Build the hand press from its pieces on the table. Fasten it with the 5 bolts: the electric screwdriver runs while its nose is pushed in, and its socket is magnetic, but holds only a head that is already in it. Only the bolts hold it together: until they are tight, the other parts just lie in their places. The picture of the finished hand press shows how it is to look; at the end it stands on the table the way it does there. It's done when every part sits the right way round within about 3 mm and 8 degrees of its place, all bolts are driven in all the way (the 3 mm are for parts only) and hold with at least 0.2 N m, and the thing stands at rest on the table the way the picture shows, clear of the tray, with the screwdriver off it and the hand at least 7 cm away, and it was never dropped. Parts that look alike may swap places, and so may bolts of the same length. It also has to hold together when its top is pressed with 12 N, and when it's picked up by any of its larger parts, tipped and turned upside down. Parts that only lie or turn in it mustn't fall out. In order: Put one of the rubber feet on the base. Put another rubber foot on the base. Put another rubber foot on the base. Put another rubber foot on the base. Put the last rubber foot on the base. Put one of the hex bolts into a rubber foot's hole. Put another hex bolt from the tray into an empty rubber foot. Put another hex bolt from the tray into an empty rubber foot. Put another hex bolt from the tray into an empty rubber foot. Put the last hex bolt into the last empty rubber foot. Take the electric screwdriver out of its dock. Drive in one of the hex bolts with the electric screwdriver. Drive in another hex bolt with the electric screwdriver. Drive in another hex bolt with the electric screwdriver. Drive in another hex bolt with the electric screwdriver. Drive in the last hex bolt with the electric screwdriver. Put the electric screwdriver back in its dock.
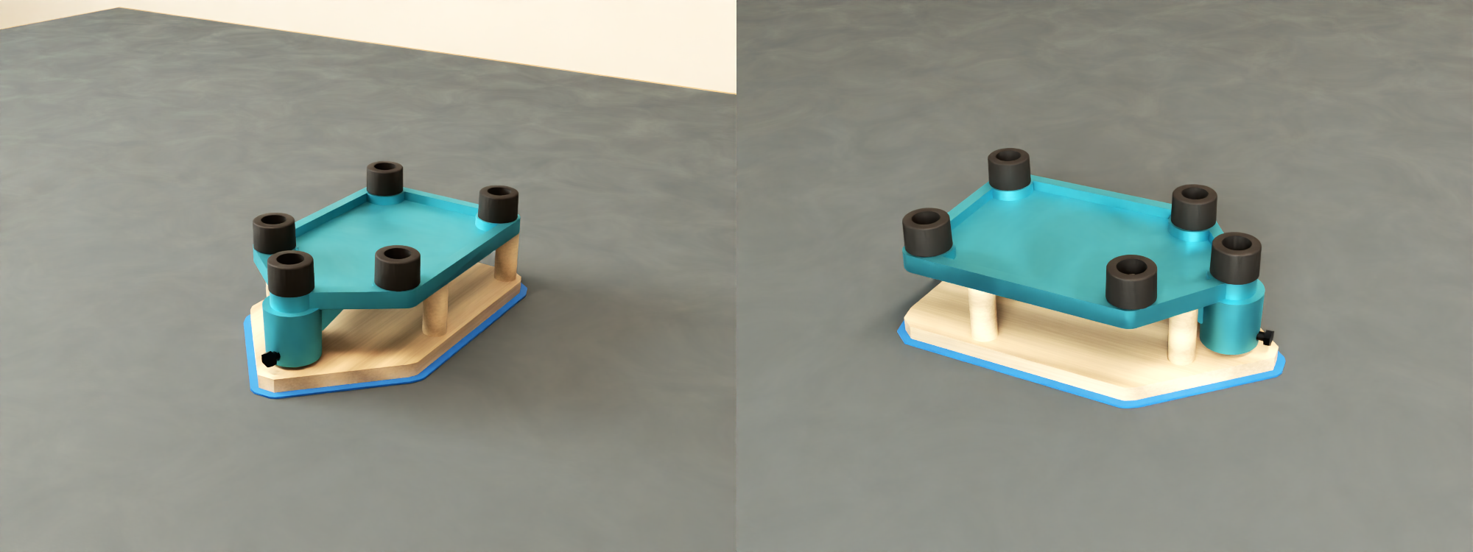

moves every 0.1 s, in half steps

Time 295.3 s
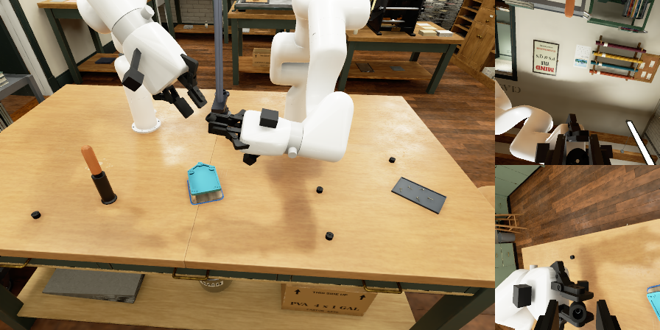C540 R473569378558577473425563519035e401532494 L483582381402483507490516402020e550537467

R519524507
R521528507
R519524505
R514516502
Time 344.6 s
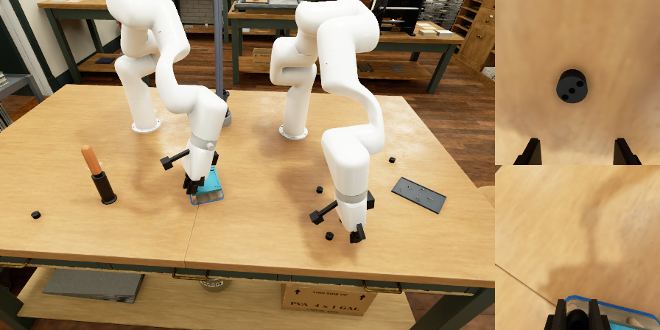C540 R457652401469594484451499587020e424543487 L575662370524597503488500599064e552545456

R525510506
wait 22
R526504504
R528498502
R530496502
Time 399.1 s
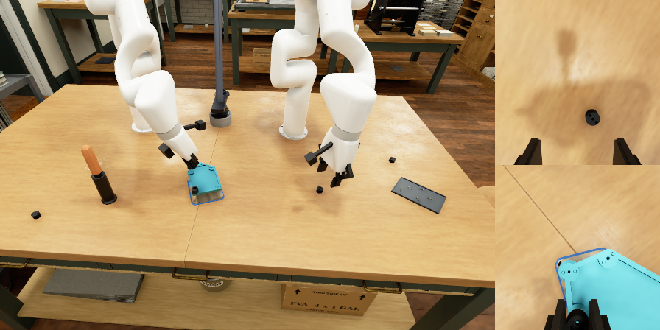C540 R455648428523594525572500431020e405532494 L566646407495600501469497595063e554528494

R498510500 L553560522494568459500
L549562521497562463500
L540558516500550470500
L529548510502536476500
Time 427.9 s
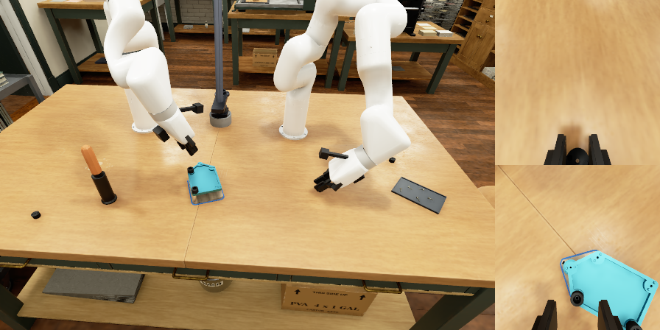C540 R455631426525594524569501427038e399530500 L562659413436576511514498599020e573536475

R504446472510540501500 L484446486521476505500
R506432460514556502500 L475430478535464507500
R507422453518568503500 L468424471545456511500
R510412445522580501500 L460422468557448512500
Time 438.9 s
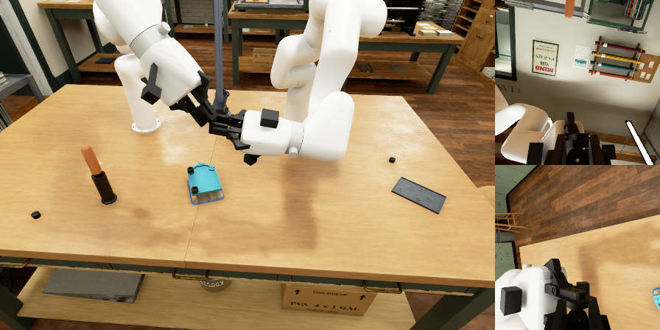C540 R479577379558577473425563519020e405532495 L484583381402483507490517402024e562538467

L500500500
R502496500
hold
hold
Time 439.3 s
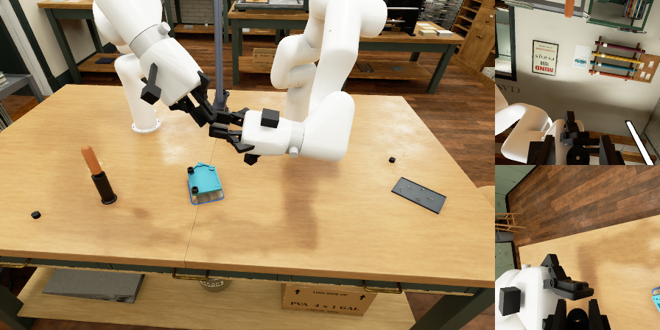C540 R479576379557577473425563519020e405532494 L484582381402483507490517402040e562538467

hold
L500502500500500500524
L506504501
L512510504496500499500
R495500503498504500500 L529520508490498497500
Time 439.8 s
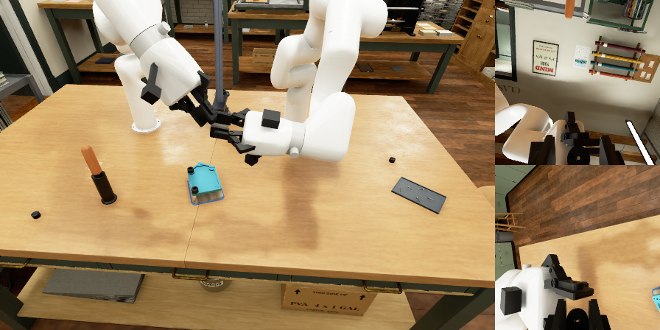C540 R479576379558577473425563519020e405532494 L485583382402484507491516402040e562538467

R489500508498508502500 L544530515483496491500
R481504521495518507500 L564538519474494486500
R471510534494528515500 L577544527466494481500
R468524552493538521500 L584546533461494478500
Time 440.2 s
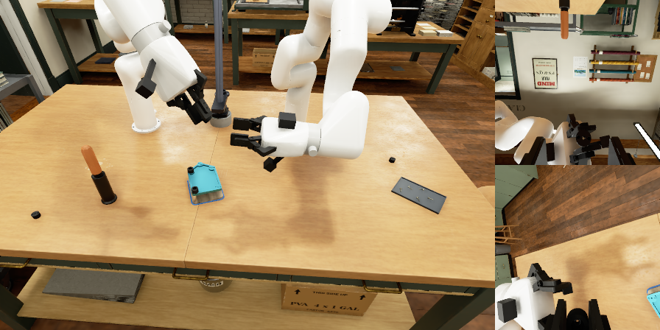C540 R475577383550579465424560526020e400530501 L497591386400493505495499400060e563536471

R466536564494546525500 L588542533457494477500
R471548571498550528500 L584538535457498476500
R475556575502554529500 L584538537455500473500
R475564575506558529500 L586536537454500471500
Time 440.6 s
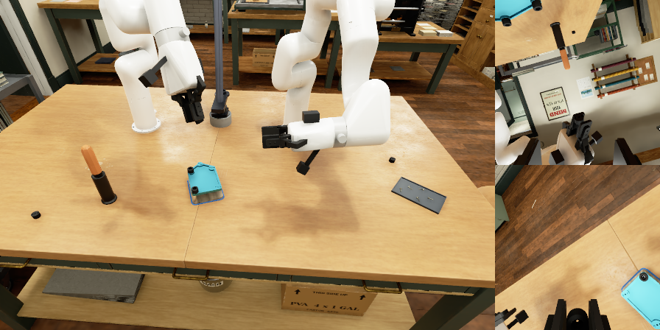C540 R468587397520585451428547551020e391527509 L515599393401512501495469405064e563532479

R477570575510562528500 L591538542452504469500
R481574574516562527500 L593538542452506469500
R487580573521564523500 L595538542452510467500
R496584568522562517500 L591536542452512467500
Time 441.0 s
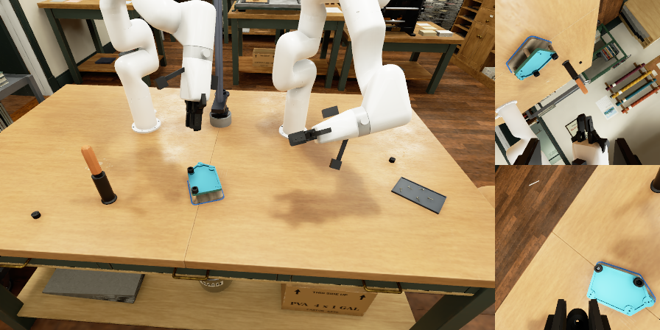C540 R465602412485590459451530582020e396528508 L534607402405532496483441421064e561530487

R501592565524562514500 L595536540453516465500
R506592555523560507500 L591538542457518465500
R511596552524560503500 L595536542457520463500
R514596544520554501500 L593536542459524464500
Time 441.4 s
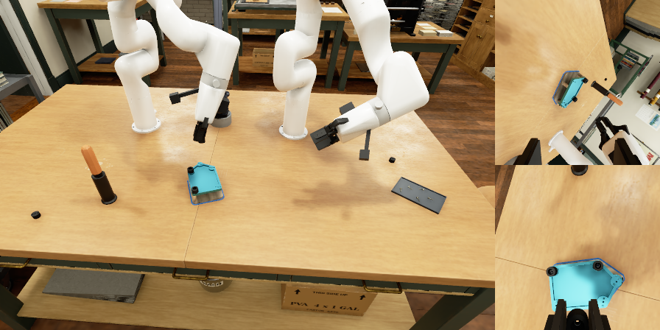C540 R465618423468593481484515598020e409532501 L551614409414550493462427444064e559528494

R513596536518550499500 L593536542461526462500
R512594528514542498500 L593536542463528462500
R511586522511534496500 L593536542465530461500
R510572516507524497500 L591536542469534461500
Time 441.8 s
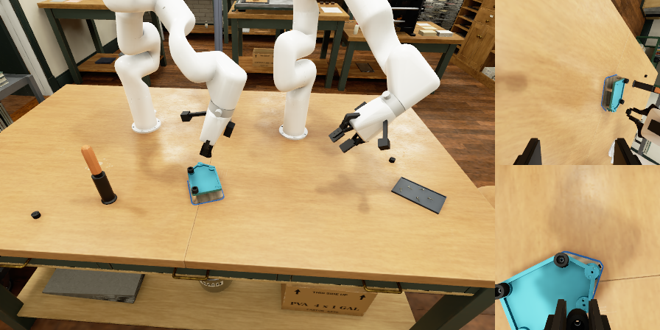C540 R468640431466594505520502598020e419537494 L573622419430571490432430479064e557527499

R506556511505516497500 L593536542471536461500
R505540505502508498500 L593538544473536462500
R502524500 L593536542477538462500
R500514500500502500500 L597536544479540461500
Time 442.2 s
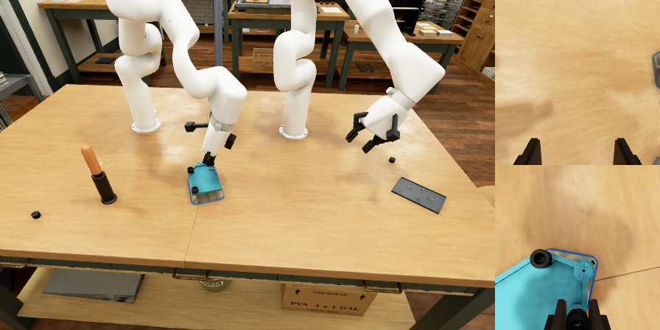C540 R469649432467594510528500596020e422540491 L593630429449586491414450512064e557527501

L595538544483542461500
L593538542485544461500
L595540544489546462500
L591538544493546463500
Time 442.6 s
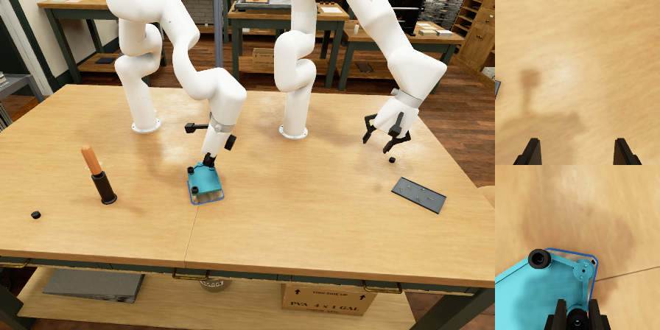C540 R469650432468594510529500596020e422540491 L612638438471595493413477544064e558527501

L593538544497544463500
L591540542501546466500
L595540542503548466500
L591542542505548466500
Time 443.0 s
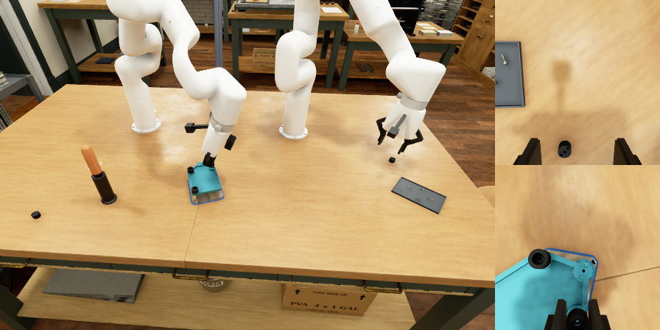C540 R469649432468594509528500596020e422540491 L632645447493600499430496571064e562528499

L589546541509544467500
L583550538513542469500
L578548536512538473500
L561544527511532479500e548516479
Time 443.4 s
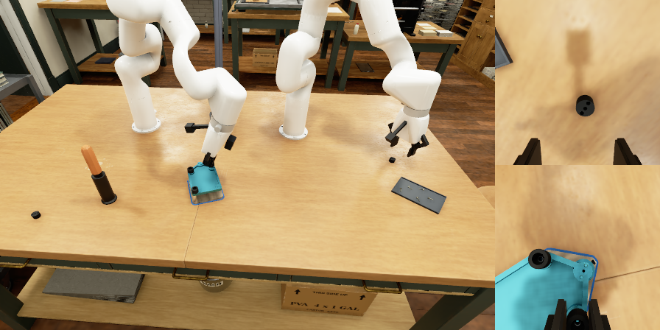C540 R469649432467594509528500596020e422540491 L649655455514599505455502589064e570530493

L545540521511524483500
L527532508506516489500
L515524506503508494500
L507512505
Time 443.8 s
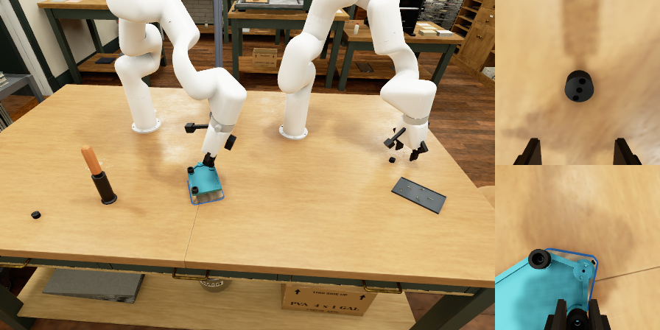C540 R469649432467594509528500596020e422540491 L656661459522597508467500594064e577533490

L502504500500500498500
hold
hold
hold
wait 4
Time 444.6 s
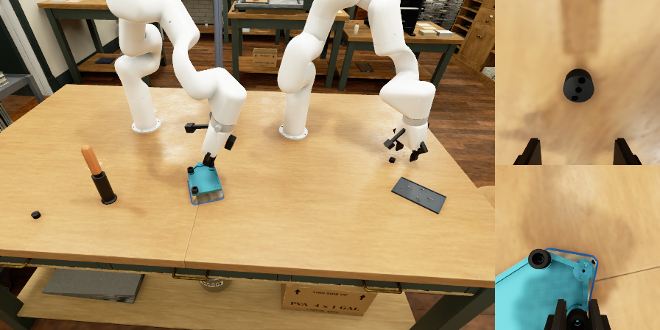C540 R469649432467594509528500596020e422540491 L656662459523597508467500594064e578533490

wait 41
R500502500
R500506500
R500510500
R500510500
